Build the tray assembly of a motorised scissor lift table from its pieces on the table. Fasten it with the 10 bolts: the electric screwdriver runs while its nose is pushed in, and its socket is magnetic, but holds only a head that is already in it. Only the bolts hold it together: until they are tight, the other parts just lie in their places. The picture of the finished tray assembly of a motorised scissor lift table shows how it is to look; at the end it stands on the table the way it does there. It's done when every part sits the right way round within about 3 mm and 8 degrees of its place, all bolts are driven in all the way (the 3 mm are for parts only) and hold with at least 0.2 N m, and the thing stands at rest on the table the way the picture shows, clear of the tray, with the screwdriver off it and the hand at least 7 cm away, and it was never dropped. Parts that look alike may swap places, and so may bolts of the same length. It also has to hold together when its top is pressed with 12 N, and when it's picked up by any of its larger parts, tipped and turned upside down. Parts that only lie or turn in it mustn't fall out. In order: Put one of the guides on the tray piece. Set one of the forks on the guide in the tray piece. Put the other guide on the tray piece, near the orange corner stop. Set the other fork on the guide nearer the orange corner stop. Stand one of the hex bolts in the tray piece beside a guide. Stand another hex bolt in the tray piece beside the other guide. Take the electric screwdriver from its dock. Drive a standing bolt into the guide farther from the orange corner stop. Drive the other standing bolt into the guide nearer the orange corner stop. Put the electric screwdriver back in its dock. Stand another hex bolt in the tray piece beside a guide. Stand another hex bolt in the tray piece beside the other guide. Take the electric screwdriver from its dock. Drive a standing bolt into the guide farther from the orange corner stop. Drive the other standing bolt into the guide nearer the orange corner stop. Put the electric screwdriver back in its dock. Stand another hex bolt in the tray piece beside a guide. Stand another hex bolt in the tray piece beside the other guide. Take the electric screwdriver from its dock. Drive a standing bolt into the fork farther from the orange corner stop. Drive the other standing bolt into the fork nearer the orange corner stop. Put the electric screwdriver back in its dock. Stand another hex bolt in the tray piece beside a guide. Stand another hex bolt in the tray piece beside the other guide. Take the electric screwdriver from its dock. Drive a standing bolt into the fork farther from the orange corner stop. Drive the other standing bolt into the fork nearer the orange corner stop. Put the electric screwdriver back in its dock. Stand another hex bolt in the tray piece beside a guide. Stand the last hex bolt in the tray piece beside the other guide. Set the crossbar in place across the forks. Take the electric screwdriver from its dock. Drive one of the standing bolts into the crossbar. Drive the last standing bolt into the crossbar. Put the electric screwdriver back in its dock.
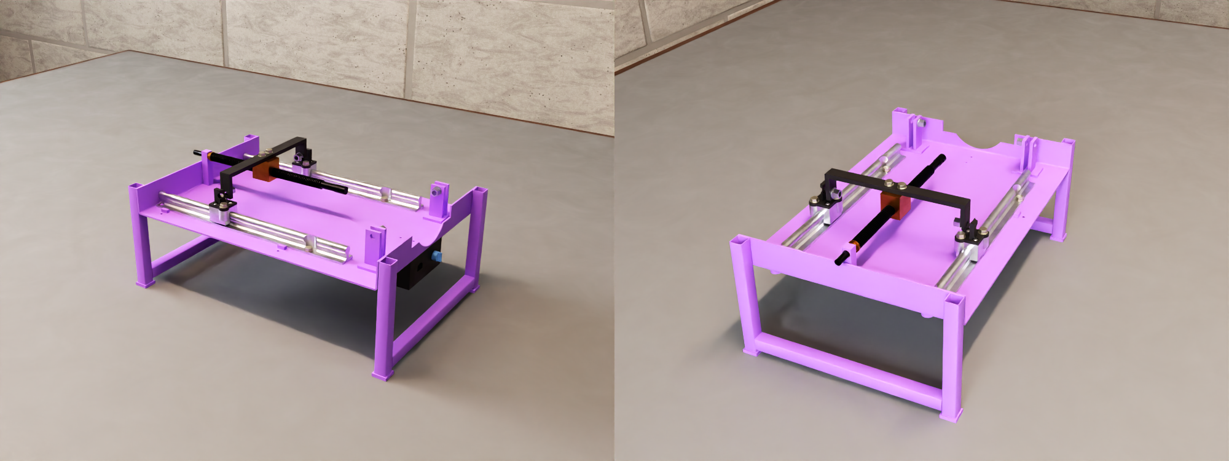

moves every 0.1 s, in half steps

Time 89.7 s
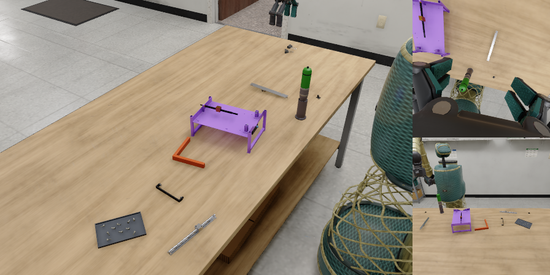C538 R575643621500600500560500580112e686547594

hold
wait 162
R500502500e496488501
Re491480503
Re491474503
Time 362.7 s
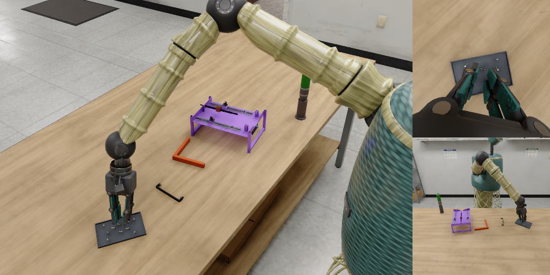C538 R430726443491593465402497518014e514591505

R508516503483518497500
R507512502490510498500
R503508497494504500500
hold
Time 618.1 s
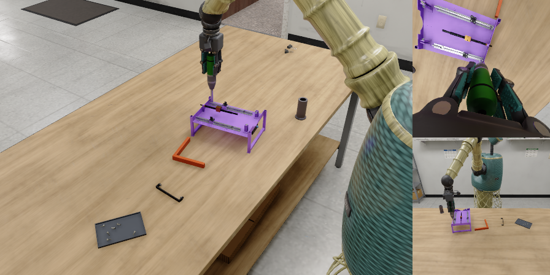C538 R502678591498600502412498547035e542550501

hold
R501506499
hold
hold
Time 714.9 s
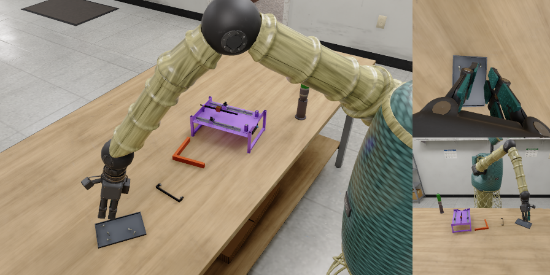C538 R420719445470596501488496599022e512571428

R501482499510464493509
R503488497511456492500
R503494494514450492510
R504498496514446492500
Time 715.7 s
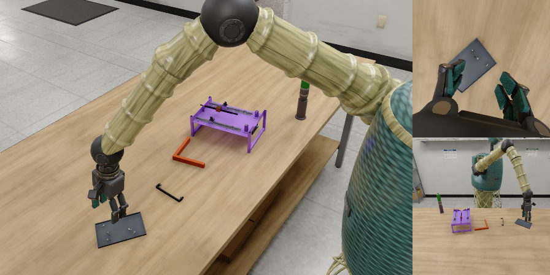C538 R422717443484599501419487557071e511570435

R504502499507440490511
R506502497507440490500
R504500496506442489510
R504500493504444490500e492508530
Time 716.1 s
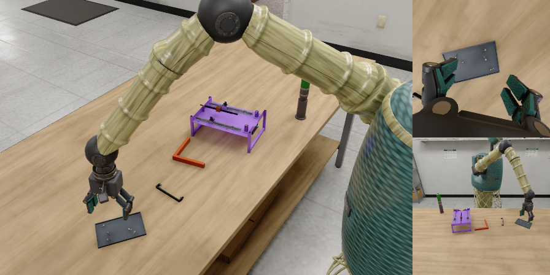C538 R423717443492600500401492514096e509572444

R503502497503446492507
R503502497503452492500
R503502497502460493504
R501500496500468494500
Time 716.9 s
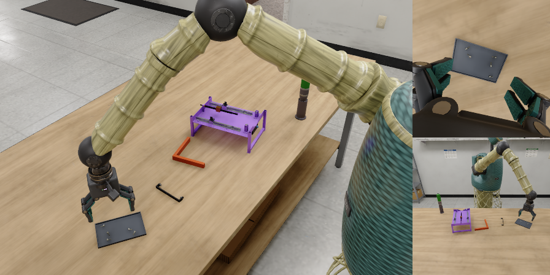C538 R424718442500600500405500468110e508574453

hold
hold
hold
R501500499
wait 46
R500500500500502500500
R500500500499506501494
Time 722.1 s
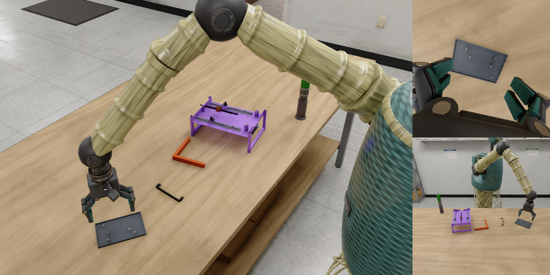C538 R424718442500600500405500468110e508574453

R503500500500514503500
R506500500501522504487
R504502499500532506500
R501500499498540507490e506490466
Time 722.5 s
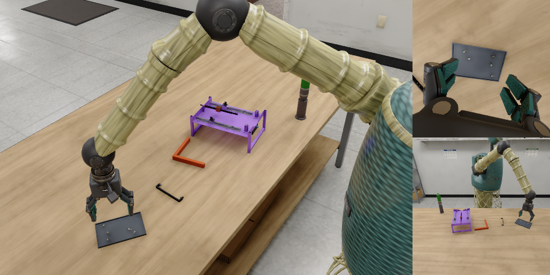C538 R425718442497600500401497485095e508573449

R503502500498548507500
R507502499498556510488
R507502499497562511500
R509502497496564510489
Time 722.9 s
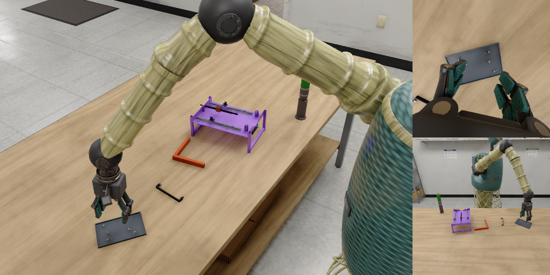C538 R426719442490599501404490527070e510571440

R507502499494564511500
R509502497493564510489
R509502497491564511500
R506504497490564513489
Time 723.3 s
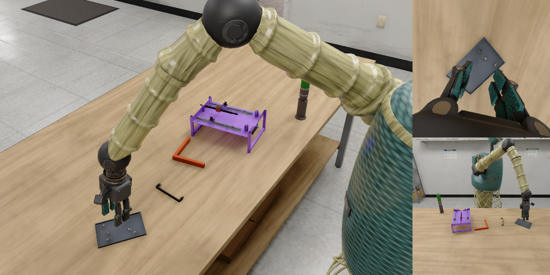C538 R427719441483599502426486566046e512569431

R506504500488564511500
R507502499488562511491e507496479
R507504499487558510500
R504510499486554511495
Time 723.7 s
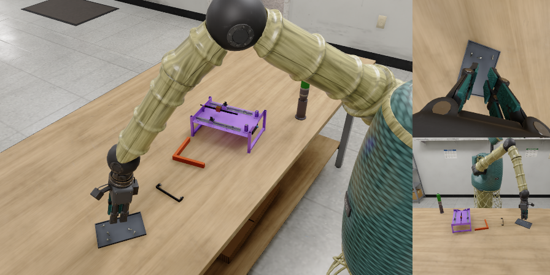C538 R428720441475597503467488594022e514568426

R504516499487548510500
R506518500490540507497
R503520500491532505500
R501522499494524506500
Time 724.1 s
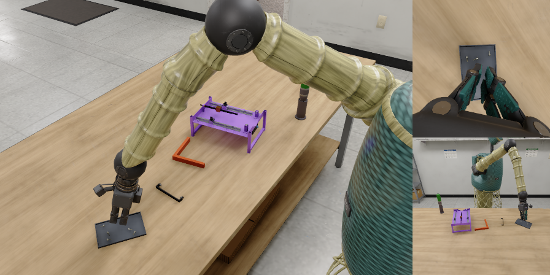C538 R429723441470595504502496600010e513570424

R501520499497514503500
R501518499499506501500
R501516499499502501500
R501512501
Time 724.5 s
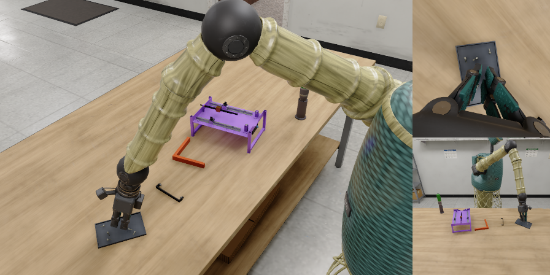C538 R429728441469595504511499599010e511573425

R501506501
hold
hold
hold
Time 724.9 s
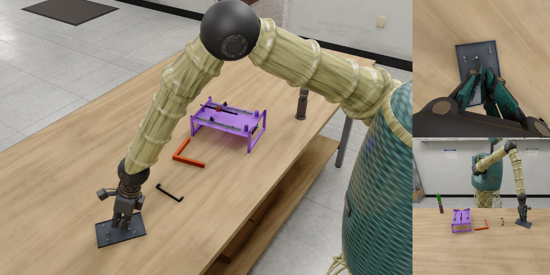C538 R429729441468595504511499599011e511573426

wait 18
R501502499
R503506500
R503508500
R501508501
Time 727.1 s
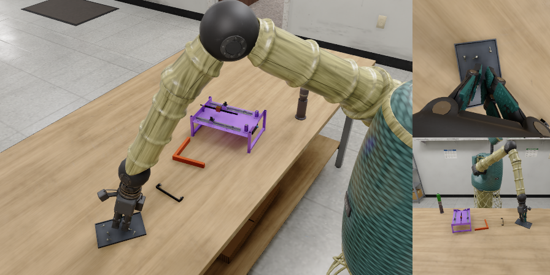C538 R430730441468595504511499599011e510574426

R500508500
R500508500
R500508500
R500510500
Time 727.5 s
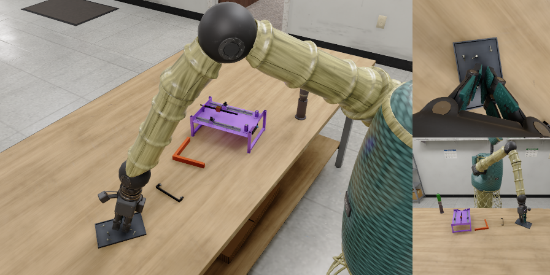C538 R430732441468595504511499599011e510575426

hold
R500500500
hold
hold
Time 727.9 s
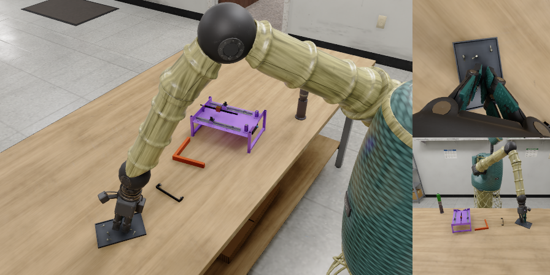C538 R430732441468595504511499599011e509575427

hold
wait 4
R500500500500500500489
hold
hold
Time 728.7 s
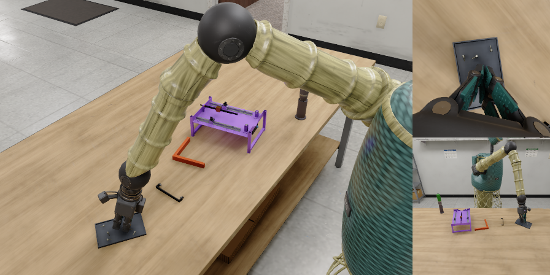C538 R430732441468595504511499599004e509575427

hold
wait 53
R503496500
R503490500
R503482503
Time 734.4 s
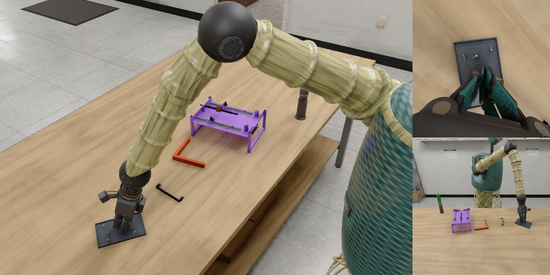C538 R430731441468595504511499599004e510574427

R504476504500498497500
R510470510501494496500
R515464519501488496500
R525458529502482493500
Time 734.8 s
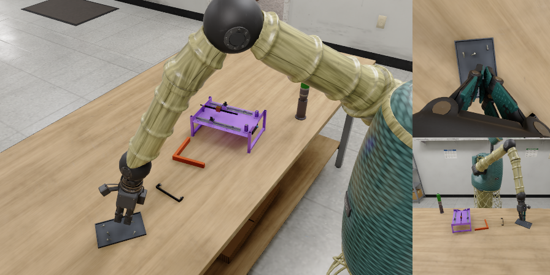C538 R432726443470595504508498600004e513569428

R533454537503476489500
R546452545504470487500
R558452552503464486500
R564452561502458484500
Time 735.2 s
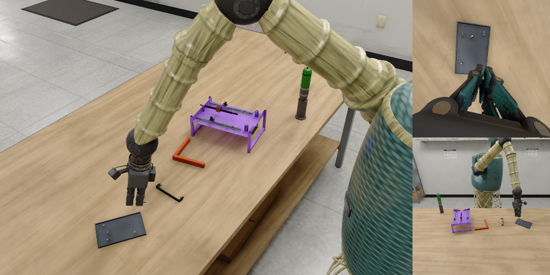C538 R442714453478598500483496599004e520558440

R565456565502456484500
R565462568500454483500
R565466568500454483500e534468576
R565468571499454484500
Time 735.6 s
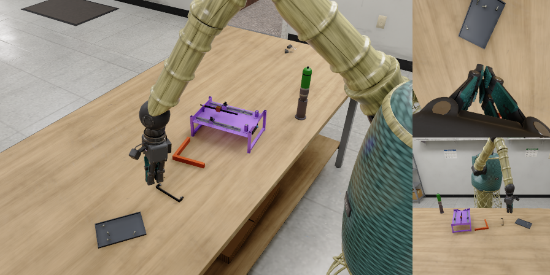C538 R457706468490599495450499587004e528548458

R564472572496452484500
R565474573495452486500
R566474578495454486500
R565474579492454486500e544490589
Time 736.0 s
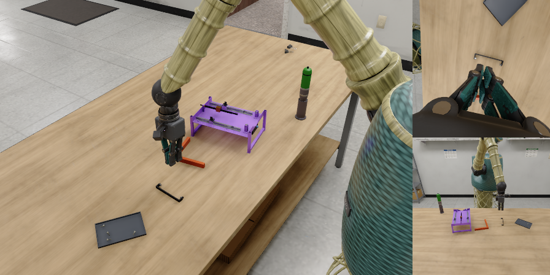C538 R472700484503599490423509564004e538544479

R563478580490452487500
R562482582489452488500
R562486582488454487500
R559486582486454488500
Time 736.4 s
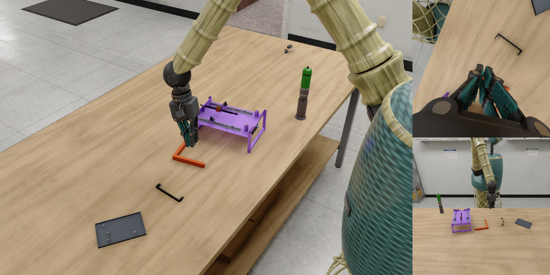C538 R486695502516597485407520531004e549544500

R555484580485454490500
R554484585485454490500e544520580
R553486587482456490500
R553488587480456491500
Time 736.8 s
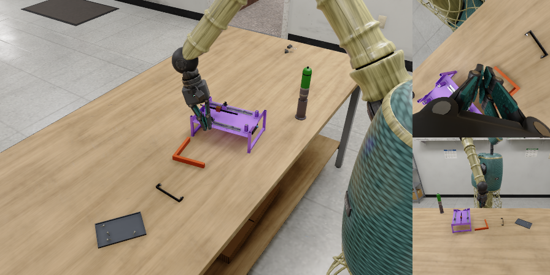C538 R498692520529594480404528495004e561548520

R555490586480456491500
R562492582478456491500
R566496575476458492500
R572498572475458494500
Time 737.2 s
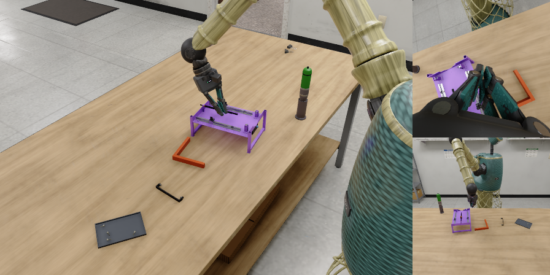C538 R512690537541588475413529459004e573556537

R575502569475458494500
R578506567473460492500
R579508562472460494500
R578514555470464495500
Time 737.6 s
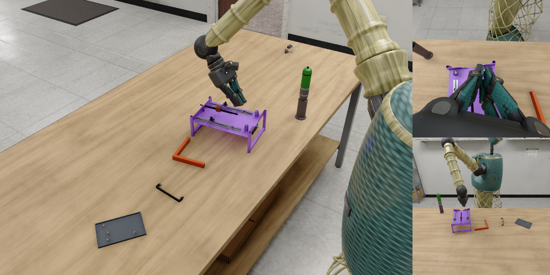C538 R529691552551581471431519430004e587564549

R574518545473468495500
R566522537477472497500
R556524532480476497500
R545526526485482495500
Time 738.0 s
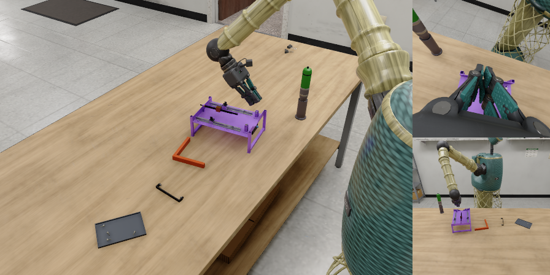C538 R544696561559574469448505415004e596572558

R534524520489488497500
R520522512493494498500
R508520506497496500500
R501514501
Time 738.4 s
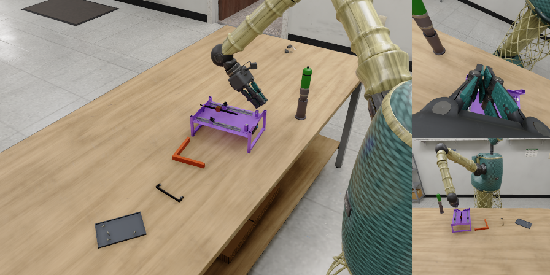C538 R549701564562571468454500411004e597577561

R499508499
R499504499
R501500499
hold
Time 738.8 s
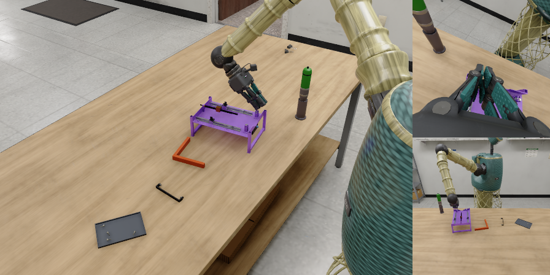C538 R549703564562571468454501411004e596578561

hold
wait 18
R501500499
R503502497
R503502497
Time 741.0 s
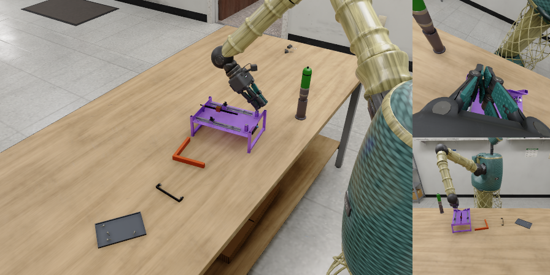C538 R549703564562571468454501411004e596578561

R500504497
R501506499
R501508501
hold
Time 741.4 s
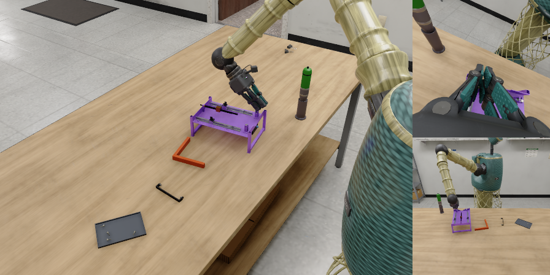C538 R549705564562571468454500411004e596579561

hold
hold
R501498499
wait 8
R501500499500500500514
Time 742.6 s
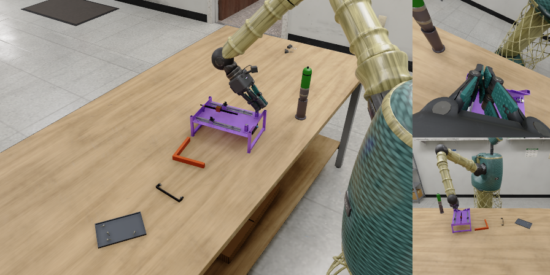C538 R549705564562572468454500411004e596579561

R501500499500500500511
hold
hold
hold
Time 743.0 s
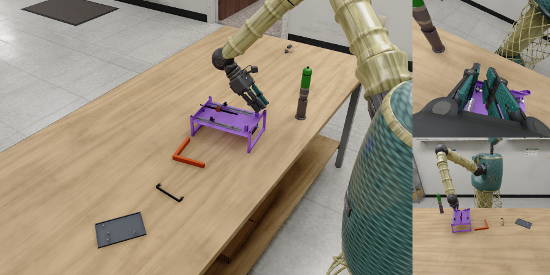C538 R549705564562571468454500411017e596579561

hold
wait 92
R500494497
R501490499501500501504
R503484500504504501500
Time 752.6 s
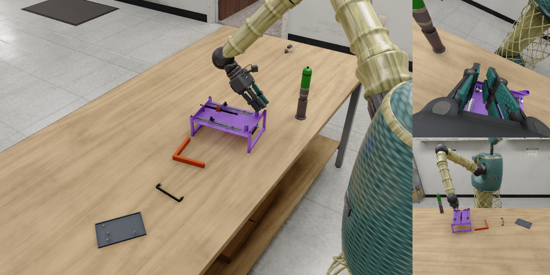C538 R550704564562572468453501412021e597578561

R504474501507506502500
R507462504511510500500
R511452506516514502504
R514440509521520505500
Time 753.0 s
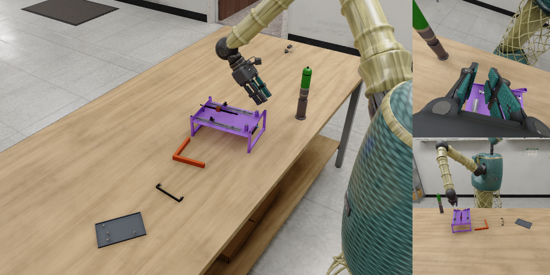C538 R551695565557576470445509417025e601570557

R518426513527526505506
R524424516527528505500
R528428518527530505500e538422439
R531432520527532508506e507408415
